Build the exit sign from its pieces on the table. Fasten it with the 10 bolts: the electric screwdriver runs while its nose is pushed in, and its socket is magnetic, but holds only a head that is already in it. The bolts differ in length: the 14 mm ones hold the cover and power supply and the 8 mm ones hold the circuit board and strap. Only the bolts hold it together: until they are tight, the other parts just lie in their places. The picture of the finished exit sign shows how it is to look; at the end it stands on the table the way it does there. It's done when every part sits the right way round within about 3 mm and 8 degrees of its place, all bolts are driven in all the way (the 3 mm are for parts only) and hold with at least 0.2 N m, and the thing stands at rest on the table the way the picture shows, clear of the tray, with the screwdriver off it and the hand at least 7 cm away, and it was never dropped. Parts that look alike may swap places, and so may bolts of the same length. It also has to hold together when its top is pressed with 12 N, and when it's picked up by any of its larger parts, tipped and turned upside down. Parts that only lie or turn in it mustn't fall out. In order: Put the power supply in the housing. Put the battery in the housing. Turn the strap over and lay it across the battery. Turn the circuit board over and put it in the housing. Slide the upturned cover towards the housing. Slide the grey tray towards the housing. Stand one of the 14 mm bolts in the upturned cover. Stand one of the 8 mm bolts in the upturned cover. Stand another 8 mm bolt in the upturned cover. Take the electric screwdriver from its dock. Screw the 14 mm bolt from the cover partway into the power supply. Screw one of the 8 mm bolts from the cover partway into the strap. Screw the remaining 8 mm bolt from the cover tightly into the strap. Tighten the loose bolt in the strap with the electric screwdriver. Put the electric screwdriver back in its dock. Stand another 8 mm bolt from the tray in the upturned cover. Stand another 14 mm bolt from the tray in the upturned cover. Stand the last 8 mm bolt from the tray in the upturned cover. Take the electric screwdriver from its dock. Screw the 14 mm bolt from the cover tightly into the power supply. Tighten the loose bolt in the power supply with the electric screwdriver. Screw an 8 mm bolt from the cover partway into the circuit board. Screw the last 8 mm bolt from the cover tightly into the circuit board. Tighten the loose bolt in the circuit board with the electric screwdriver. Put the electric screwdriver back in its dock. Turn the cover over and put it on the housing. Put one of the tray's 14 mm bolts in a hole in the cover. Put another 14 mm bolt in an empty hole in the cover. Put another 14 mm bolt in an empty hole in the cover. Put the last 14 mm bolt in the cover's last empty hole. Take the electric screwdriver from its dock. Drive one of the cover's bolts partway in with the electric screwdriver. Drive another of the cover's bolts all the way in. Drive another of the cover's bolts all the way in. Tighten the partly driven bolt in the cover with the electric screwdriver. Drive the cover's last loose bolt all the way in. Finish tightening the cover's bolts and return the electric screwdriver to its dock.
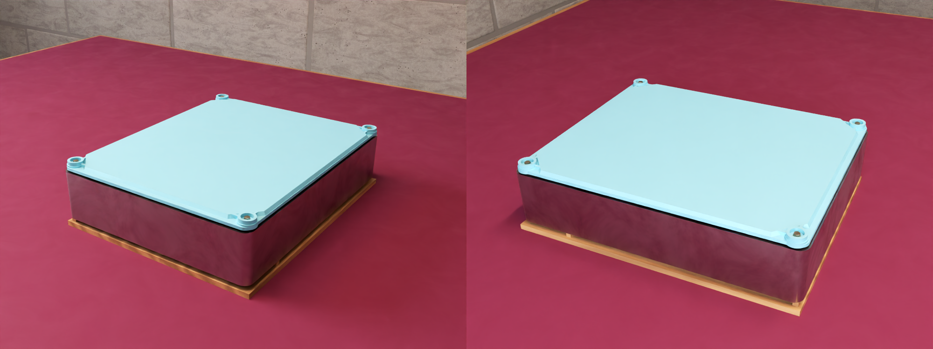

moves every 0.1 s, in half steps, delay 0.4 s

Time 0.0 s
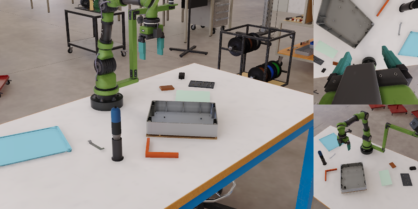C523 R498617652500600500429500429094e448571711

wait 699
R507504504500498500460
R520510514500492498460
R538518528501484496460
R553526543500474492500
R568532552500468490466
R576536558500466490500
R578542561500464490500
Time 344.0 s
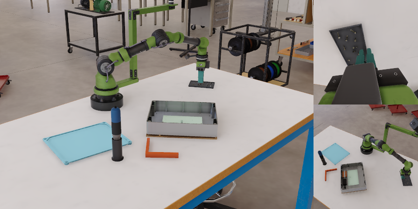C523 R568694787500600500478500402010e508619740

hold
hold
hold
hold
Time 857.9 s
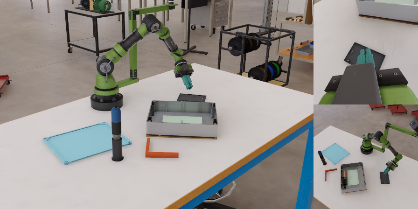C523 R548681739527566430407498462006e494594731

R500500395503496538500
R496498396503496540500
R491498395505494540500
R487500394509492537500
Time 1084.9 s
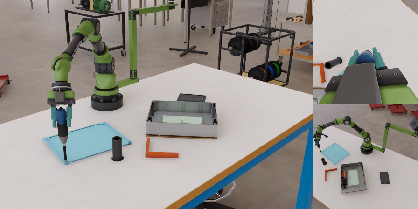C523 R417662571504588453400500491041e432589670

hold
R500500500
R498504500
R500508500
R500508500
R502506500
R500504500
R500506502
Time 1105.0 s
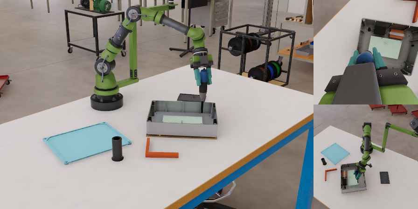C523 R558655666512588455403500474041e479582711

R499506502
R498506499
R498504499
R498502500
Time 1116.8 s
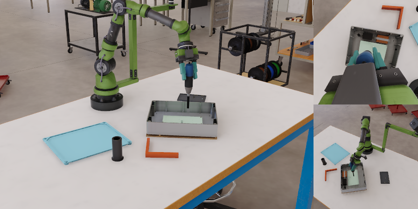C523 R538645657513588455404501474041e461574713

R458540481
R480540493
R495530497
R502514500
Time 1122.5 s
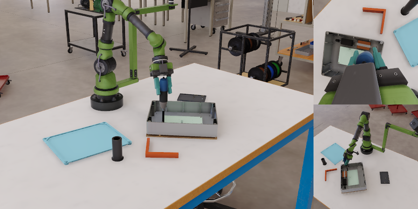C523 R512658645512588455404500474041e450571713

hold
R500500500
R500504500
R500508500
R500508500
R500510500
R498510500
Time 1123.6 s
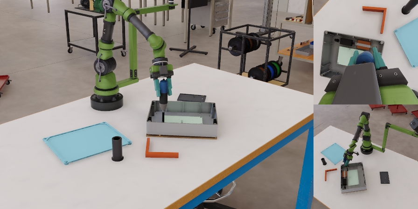C523 R512660645512588455404500474041e451572713

hold
hold
hold
hold
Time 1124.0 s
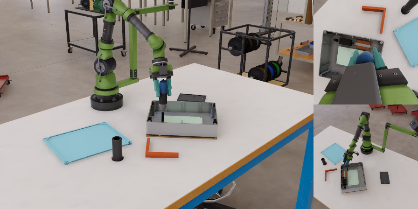C523 R512660645512588455404500473041e451572713

hold
hold
hold
hold
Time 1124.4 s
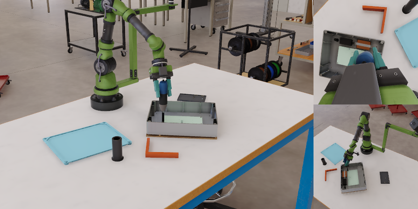C523 R512661645513588455404501473041e451572713

hold
hold
hold
hold
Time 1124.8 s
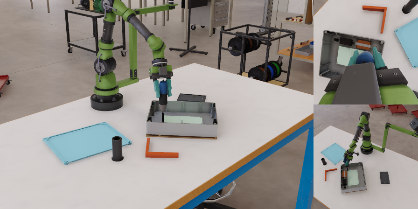C523 R512661645513588455404501473041e451572713

hold
R500508500
R500510500
hold
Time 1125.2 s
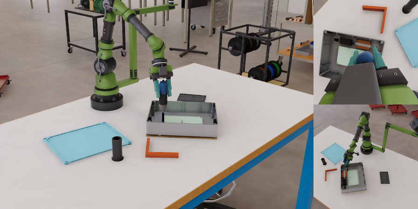C523 R512661645513588455404501473041e451572713

hold
hold
hold
R498508500
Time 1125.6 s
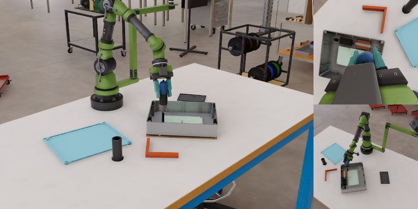C523 R512661646513588455404500474041e451572713

hold
hold
hold
hold
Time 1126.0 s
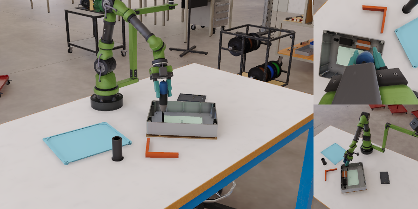C523 R512661646513588455404500474041e451572713

hold
hold
hold
hold
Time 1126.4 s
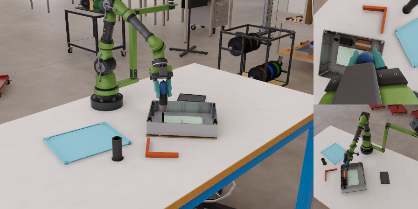C523 R512661646513588455404500472041e451572713

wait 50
R500502500
R502496500
R502486500
R502476500
R502456500
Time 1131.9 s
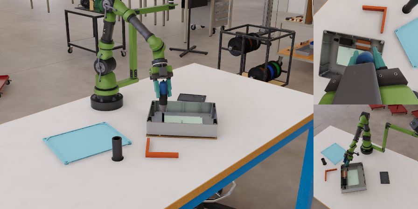C523 R512661646513588454404500474041e451572713

R500442500
R514438507
R537444518
R564464528
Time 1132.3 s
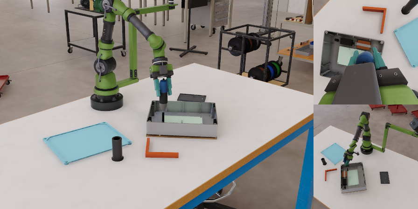C523 R512657645513588454404500474041e449571714

R583486536
R590496540
R588496541500500500500
R585496539
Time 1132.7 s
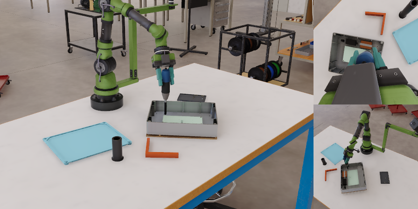C523 R518645648513588454403500474041e450571715

R587496539
R587496537
R585498537
R565516530
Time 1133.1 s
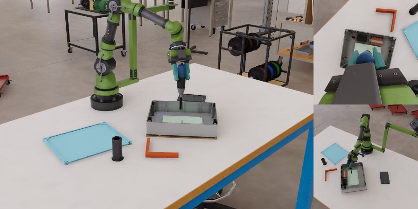C523 R537644656512588454403500474041e462574712

R537538516
R515542505
R504536499
R500520498
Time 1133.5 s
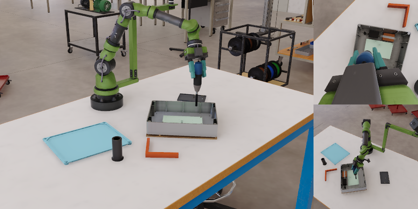C523 R555645665512588455403500474041e476580712

hold
R500498500
hold
hold
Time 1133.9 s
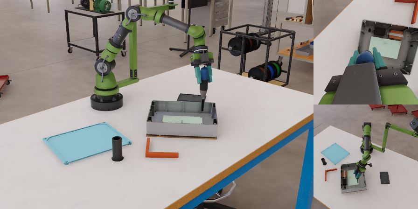C523 R558653665512588454403500474041e479582711

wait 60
R497506503
R495516505
R495520505
R497518503
R499510502
hold
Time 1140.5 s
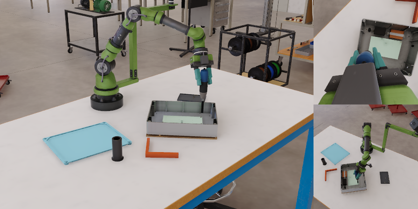C523 R558655666512588454403500474041e479582711

hold
R500498500
hold
hold
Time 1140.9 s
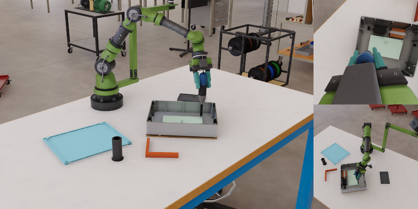C523 R557658666512588454403500474041e479582711

R500500500
R500504500
R500506500
R500506502
R499506504
R499508504
R499510502
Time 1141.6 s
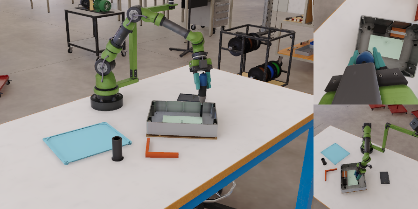C523 R558659666512588454403500474041e479582711

R498512500
R496512501
R497512503
R498516500
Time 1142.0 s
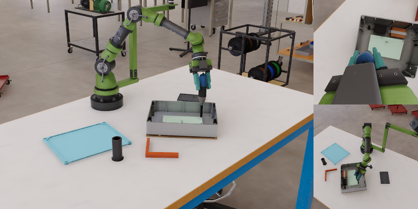C523 R558660667513588454404500474041e480582711

R499512502
R497512503
hold
hold
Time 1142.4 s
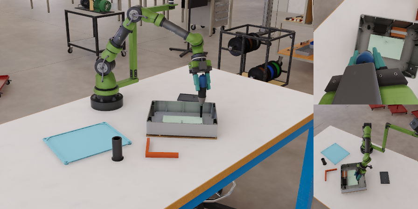C523 R557661667513588454404500473041e480582711

hold
hold
hold
hold
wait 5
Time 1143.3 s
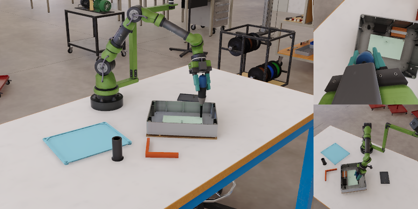C523 R557661667513588454404500473041e480582712

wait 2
R498510500
R500504500
R500498498
R500492498
R500486498
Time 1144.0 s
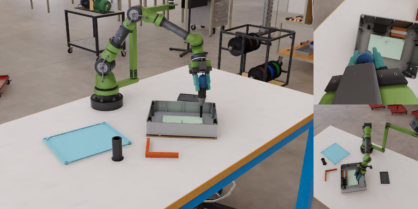C523 R557661667513588454404500473041e480582712

R498478500
R498470500
R500476500
R502482500
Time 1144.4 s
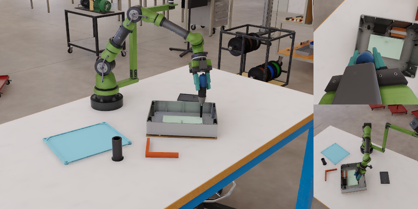C523 R557660667513588454404500474041e479582711

hold
hold
hold
hold
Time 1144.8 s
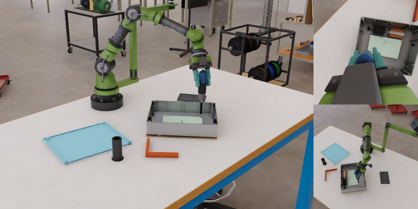C523 R557655666512588455403500474041e478581712

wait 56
R500494500
R502478501
R500460498
R491444488502496500500
R478444470502492501500
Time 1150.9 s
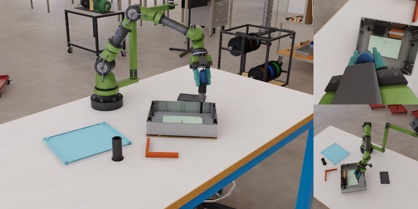C523 R557655666512588454403500474041e478581712

R465464447505486503500
R451488425507480504500
R447496416510476506500
R449492416510476506500
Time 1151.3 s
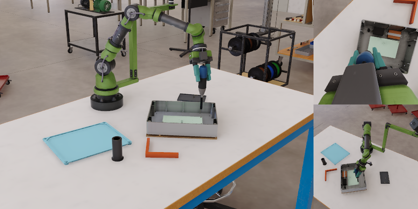C523 R556648665513588455404500473041e476580712

R448492412507478504500
R446492410507478504500
R445494415508476506500
R442494419507476504500
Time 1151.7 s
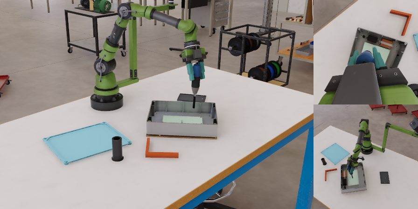C523 R546643649516592463409499458041e468578704

R436494423505476503500
R431494426504476501500
R426494429502476500500
R422494432500476498500
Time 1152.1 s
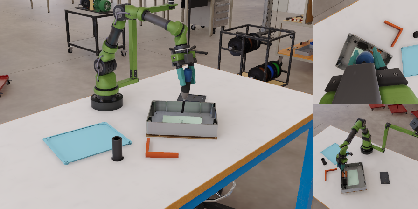C523 R534642630518594472418499443041e465579696

R418496439497476497500
R413498445497478495500
R411496445494478493500
R413494447494478493500
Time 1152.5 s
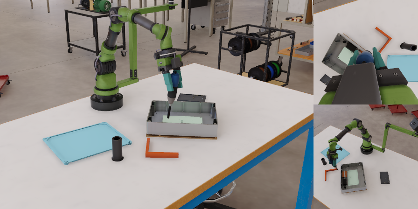C523 R518641614522595478430500429041e459580688

R415492453494476493500
R413492455494476493500
R411492453494478493500
R413494453494478493500
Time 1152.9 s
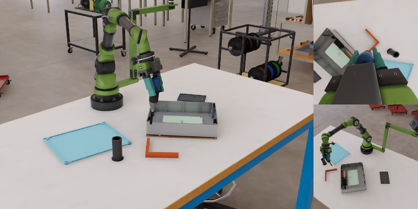C523 R500641601530593480443501418041e451581683

R421502453494480493500
R437516460494484493500
R463536476497490497500
R485550489
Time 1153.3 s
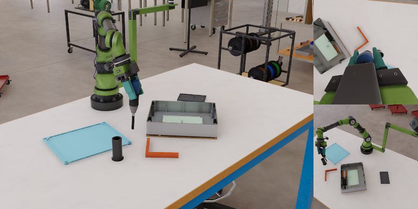C523 R481639591539591482458501409041e442584676

R497558495500498500500
R499558496
R500556500
R500552502
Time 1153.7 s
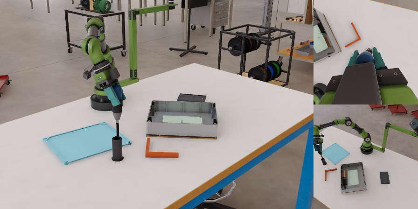C523 R469645584544589484467500406041e438589670

R499542502
R500526500
R500512500
hold
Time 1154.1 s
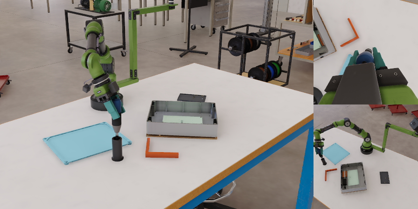C523 R469658584544588485468499405041e437591668

hold
hold
hold
hold
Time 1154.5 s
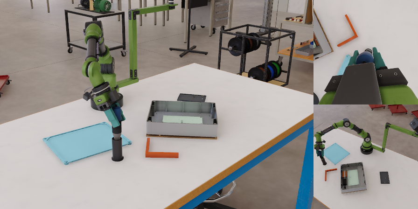C523 R469664584544588484468499405041e437592667

R500498500
R500502500
R500504500
R500504500
R500502500
R500504502
R500504502
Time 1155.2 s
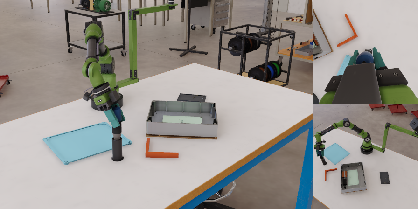C523 R469664584544589484468499405041e437592667

hold
R500498500
hold
hold
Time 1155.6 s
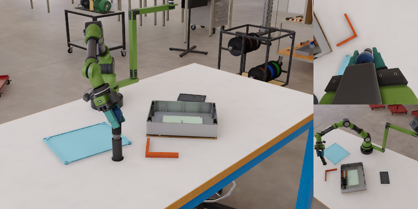C523 R469665584544589484468499405041e437592667

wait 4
R502500501500500500521
hold
R502500501501500498500
hold
hold
hold
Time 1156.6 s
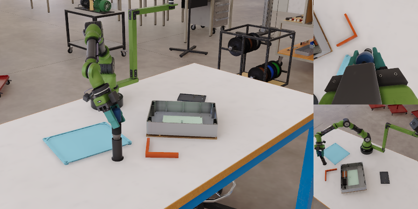C523 R469665584543589484468499405041e437592667

hold
hold
hold
hold
hold
